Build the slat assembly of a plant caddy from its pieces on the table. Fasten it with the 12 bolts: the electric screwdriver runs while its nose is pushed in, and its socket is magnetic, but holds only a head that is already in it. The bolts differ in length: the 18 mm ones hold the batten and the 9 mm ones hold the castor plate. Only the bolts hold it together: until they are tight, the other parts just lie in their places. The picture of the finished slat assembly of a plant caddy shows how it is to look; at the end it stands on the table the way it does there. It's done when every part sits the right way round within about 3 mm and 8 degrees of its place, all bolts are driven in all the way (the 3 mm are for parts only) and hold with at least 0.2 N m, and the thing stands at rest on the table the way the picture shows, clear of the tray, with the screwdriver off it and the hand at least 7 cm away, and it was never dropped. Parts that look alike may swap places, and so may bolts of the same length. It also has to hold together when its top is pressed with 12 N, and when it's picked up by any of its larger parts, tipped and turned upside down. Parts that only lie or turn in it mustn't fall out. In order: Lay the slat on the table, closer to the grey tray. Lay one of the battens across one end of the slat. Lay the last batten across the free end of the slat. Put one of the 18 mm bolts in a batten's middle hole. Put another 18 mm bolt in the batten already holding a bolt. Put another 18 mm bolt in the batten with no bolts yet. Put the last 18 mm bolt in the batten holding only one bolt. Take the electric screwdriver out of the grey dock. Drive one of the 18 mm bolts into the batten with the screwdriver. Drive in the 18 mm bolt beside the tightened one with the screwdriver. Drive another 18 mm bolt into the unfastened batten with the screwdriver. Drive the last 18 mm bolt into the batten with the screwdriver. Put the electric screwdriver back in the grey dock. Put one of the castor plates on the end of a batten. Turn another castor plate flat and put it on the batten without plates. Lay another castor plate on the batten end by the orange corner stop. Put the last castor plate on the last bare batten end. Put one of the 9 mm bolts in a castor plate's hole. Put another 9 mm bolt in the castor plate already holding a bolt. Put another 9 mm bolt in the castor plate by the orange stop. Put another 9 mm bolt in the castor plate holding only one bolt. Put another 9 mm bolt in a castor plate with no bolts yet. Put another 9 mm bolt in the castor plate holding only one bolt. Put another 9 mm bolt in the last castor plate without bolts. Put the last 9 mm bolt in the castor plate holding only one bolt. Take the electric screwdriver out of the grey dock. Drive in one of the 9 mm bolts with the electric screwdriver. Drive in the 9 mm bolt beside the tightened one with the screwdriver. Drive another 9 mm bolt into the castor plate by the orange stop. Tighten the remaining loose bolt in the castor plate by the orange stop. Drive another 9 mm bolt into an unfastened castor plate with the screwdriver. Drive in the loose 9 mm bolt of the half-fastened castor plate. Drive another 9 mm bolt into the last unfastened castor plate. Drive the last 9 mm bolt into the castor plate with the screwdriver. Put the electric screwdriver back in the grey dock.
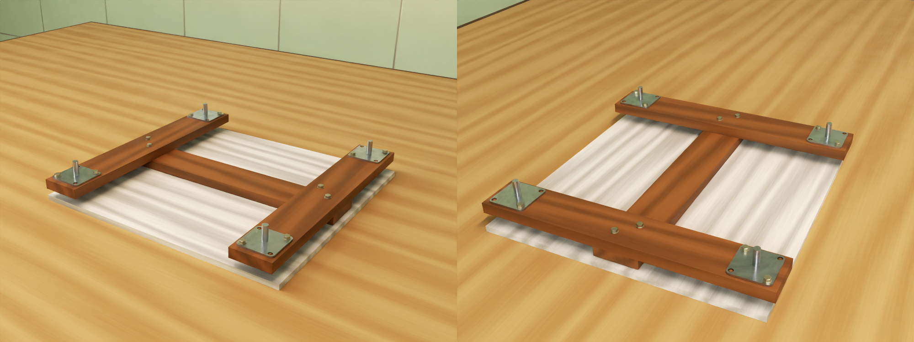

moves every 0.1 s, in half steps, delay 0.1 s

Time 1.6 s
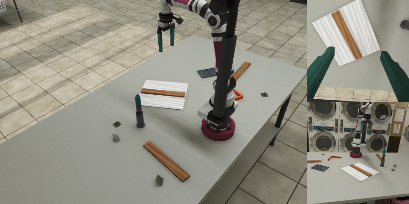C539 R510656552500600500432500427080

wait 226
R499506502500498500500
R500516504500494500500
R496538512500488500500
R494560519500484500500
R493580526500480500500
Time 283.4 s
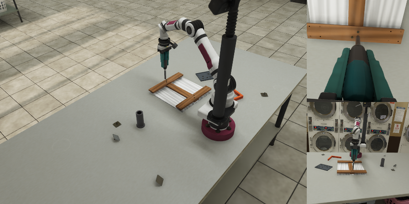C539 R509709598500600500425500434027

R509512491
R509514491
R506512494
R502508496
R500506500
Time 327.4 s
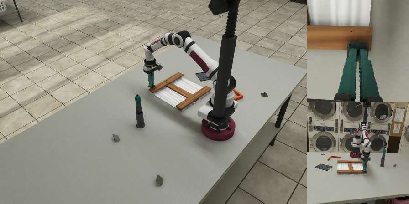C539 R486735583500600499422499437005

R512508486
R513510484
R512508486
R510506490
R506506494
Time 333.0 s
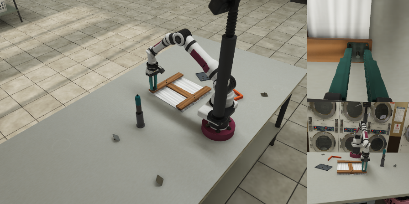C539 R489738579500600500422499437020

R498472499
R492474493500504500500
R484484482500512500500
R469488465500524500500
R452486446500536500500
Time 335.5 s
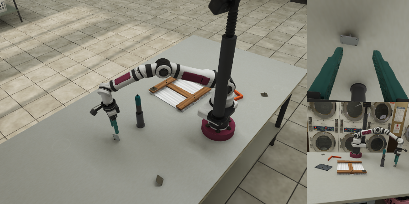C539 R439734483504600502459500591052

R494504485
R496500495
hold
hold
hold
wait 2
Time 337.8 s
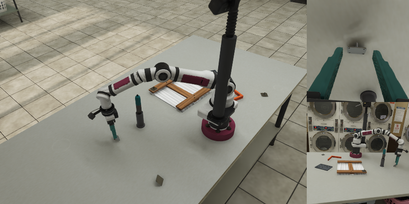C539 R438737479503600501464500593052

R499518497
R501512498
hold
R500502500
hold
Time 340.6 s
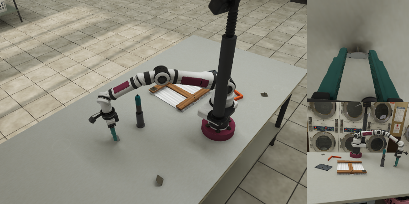C539 R438741479504600501464500593037

R502488501497496501500
R501482503493490501500
R501478507486482501500
R501478510476474503500
R504480514468468505500
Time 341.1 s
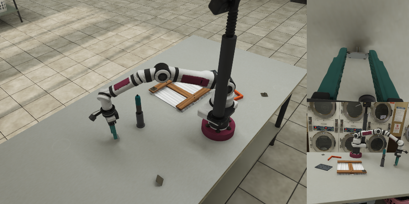C539 R439738479503600497457504590037

R503482515464466508500
R503486515460466510500
R501490514457468513500
R501492514455472516500
R501494514456474519500
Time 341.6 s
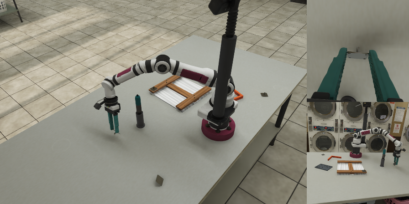C539 R439734483501594465432526569037

R501498514455476524500
R500502516458476527500
R501506514460476528500
R502510513462478532500
R503512511465478536500
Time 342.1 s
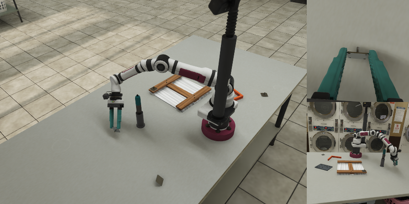C539 R439734487494574433414530541037

R503512511467478539500
R502512513473480538500
R503512511478484536500
R502510508485490528500
R502506505490494518500
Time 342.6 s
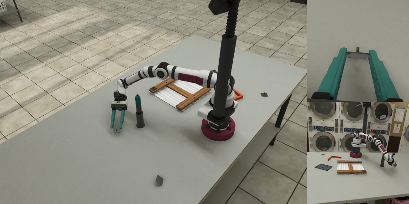C539 R440737490488550414402508518037

R499504502
R500504500501498503500
R500506500
R500508500500500500500
R501508503503500499500
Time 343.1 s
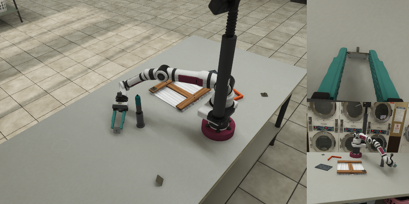C539 R440738490486546412401500515037

R501506503507500499500
R502504505517500498500
R501504507528500495500
R501506510538500493500
R501506512544500494500
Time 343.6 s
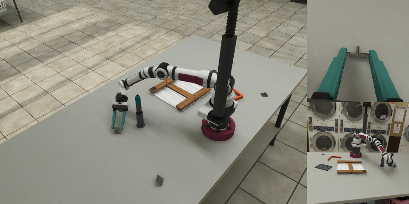C539 R440740491487555418401500515037

R502506513547500494500
R502506513548500492500
R503508511548500492500
R503510511548500492500
R501510510547500494500
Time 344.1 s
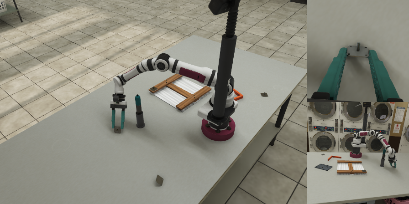C539 R441741494492584446401500515037

R501510510547498494500
R502510508548498492500
R502512508548500492500
R501512507542500493500
R501514507530500496500
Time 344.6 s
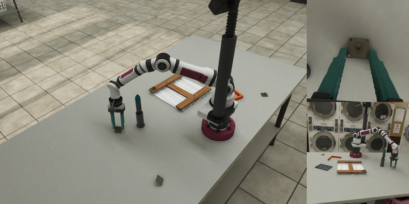C539 R441744497498599484401500515037

R502514505518502496500
R501510503510502499500
R500504500
hold
hold
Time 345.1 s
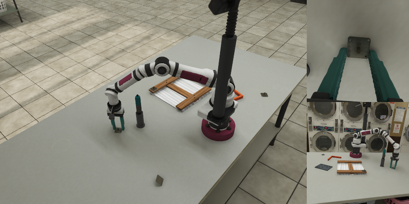C539 R441746498500600500401500515037

hold
hold
hold
hold
hold
R500500500500500500515
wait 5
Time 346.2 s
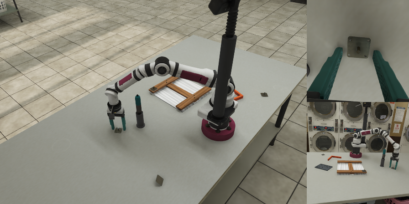C539 R441746498500600500401500516052

R500498500
R500494500
R499484497500496500467
R498470492500488500500
R497462489500484500500
R498468487500484500500
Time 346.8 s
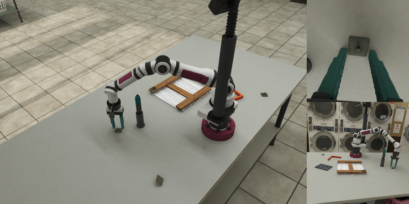C539 R441742497500600500401500510030

R499482490498488499500
hold
R501498498500498500500
hold
hold
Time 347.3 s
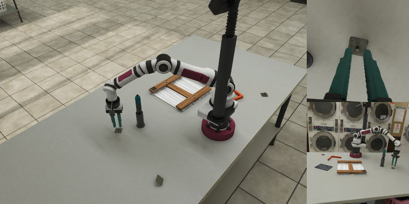C539 R441738495500600500400500503019

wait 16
R500504500
R499510502
R499516502
R501520503
R502522501
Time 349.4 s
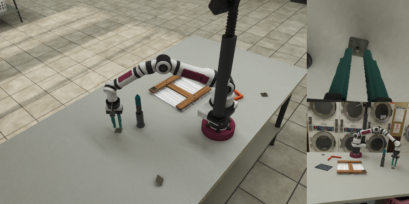C539 R441740496500600500400500503019

R500522500
R500518500
R500512500
R500506500
hold
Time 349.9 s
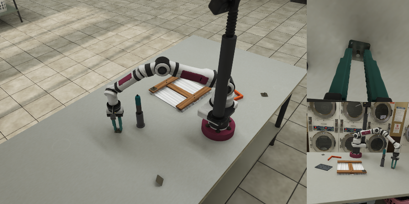C539 R441745496500600500400500503019

hold
R500500500500500500480
hold
hold
hold
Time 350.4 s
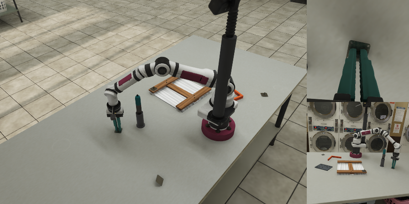C539 R441745496500600500400500503005

hold
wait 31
R500498500
R500494500
R502484508
R506474522500498500500
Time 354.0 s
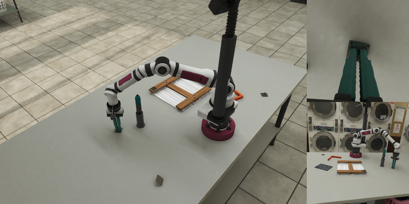C539 R441744496500600500400500503005

R513470543501496498500
R518474567501494498500
R525478584501494498500
R533482595500492500500
R535484599501490498500
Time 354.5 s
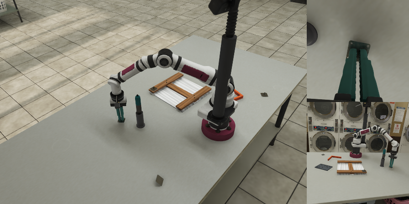C539 R445738511500600500400500499005

R537486600501490498500
R539488596501490498500
R546488591501486498500
R553486586501484498500
R565486581503480499500
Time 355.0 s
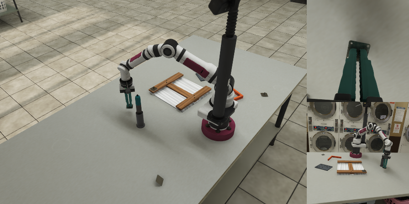C539 R456734535500600499401500488005

R575486571503476499500
R587490558501472498500
R594494544501470498500
R601496528501468498500
R603498511500466496500
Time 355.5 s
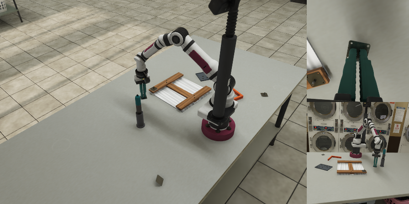C539 R477732550498600500406498466005

R605502495500466496500
R605506487499466497500
R605508478499468497500
R602508471499470497500
R601510464500470496500
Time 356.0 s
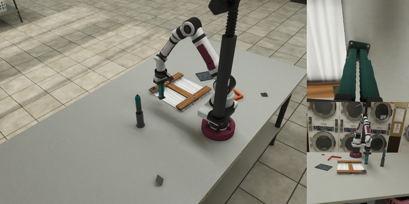C539 R504733548499600500420499440005

R597510464500472496500
R584508466499476497500
R563506473499484497500
R538504480499490497500
R519502490
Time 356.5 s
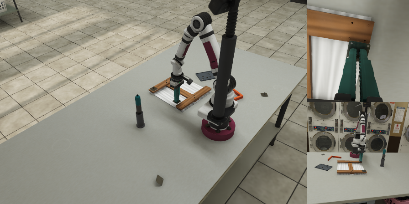C539 R524735540500600500433500426005

R506500497
R501500498500498500500
hold
R500500500
hold
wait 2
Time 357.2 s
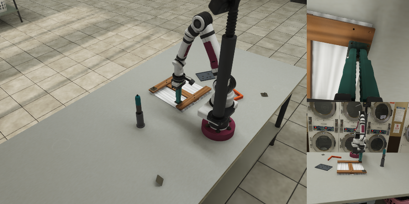C539 R525735539500600500435500424005

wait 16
R501500498
R506502494
R510506490
R514510487
R518512484
R514510487
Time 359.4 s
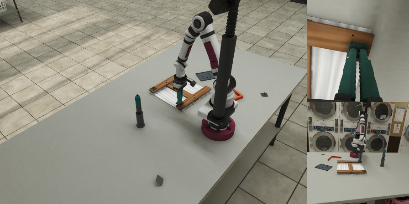C539 R528736537500600500435500424005

R509508491
hold
R503504499
R501504498
R500504500
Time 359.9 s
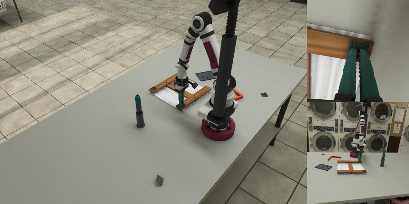C539 R529738535500600500435500424005

R500504500
R500504500
hold
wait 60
R500502500500500500515
hold
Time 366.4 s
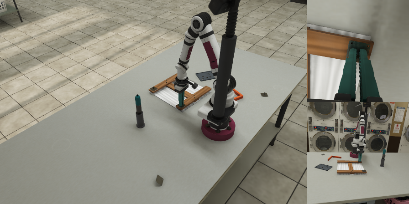C539 R529738535500600500434500424005

hold
hold
hold
hold
R500498500
R500492500
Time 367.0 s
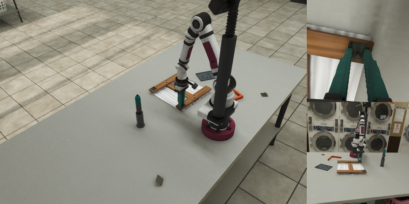C539 R529739535500600500434500424020

R500484500
R501476498
R496474495
R488480489498504499500
R474486477494508499500
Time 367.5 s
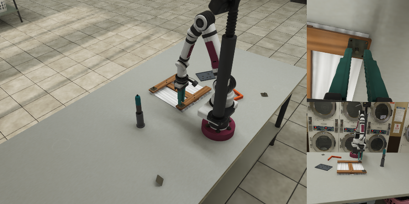C539 R529734535500600500434500425020

R459486455488510501500
R444484435487508500500
R436484420483502498500
R437486411481496497500
R441490407482492495500
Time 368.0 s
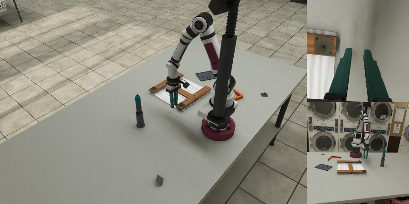C539 R516730520502600491430495428020

R447492405485490494500
R450494404485488494500
R451496401485486494532
R454498400486484492500
R458498397486484492500
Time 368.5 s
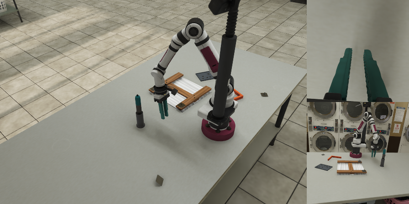C539 R503728496511598481438492422020

R461500397487484491500
R463502396487484491500
R466506395490484490500
R471508393491484491500
R476508394492484489500
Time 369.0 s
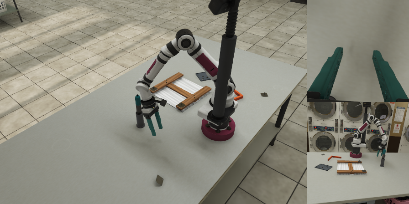C539 R494729470523594476449491414052

R480508394492484489500
R485510394493484487500
R490512392495484488500
R495512392497486489500
R499512393498486487500
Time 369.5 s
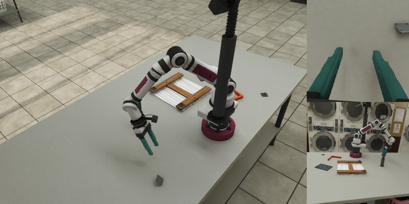C539 R490731443538590478461494408052

R504512393499486488500
R510512398499488488500
R515510410501490489500
R513508430502492492500
R508508456500496496500
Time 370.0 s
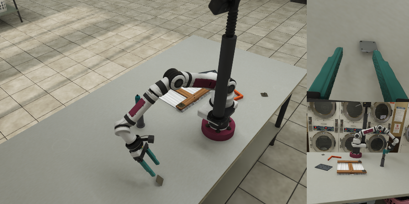C539 R492734418549586485472500404052

R503506477499498497500
hold
hold
hold
hold
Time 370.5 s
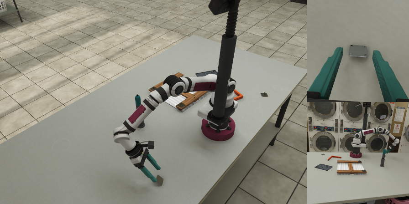C539 R493734413551585486473500404052

hold
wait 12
R502504501
R503512499
R504522497
R503528495
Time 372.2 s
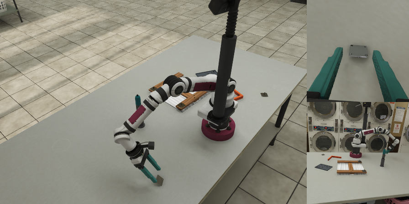C539 R493736413551585486473500404052

R502526496
R501518498
R497512501
R497506501500498500500
hold
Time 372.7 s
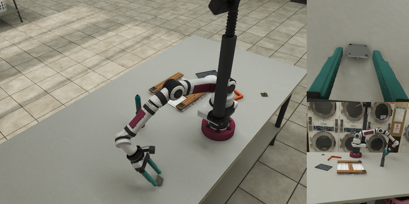C539 R493741413551585486473500404052

hold
R500500500500502500496
hold
hold
R500500500500498500496
hold
